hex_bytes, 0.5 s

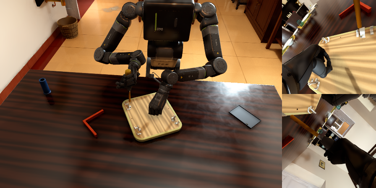R -121 716 829, -83 7 -56, 56 7 -83, 0, tips 15 54 118, 25 46 124, 5 38 119, -10 39 73, -22 37 70. L 68 895 800, 0 100 1, 59 -1 81, 0, tips 17 -40 106, 19 -51 107, 6 -44 67, -10 -42 61, -21 -41 55. Base. Camera 943, -1 68 73, 100 1 0

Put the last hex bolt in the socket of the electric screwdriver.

7ED8397B88017F97F7FFF80E8057FD8008008008008008008008008008008008007C08267FC80B813800FFF800800800800800800800800800800800800800800800801AD87F6
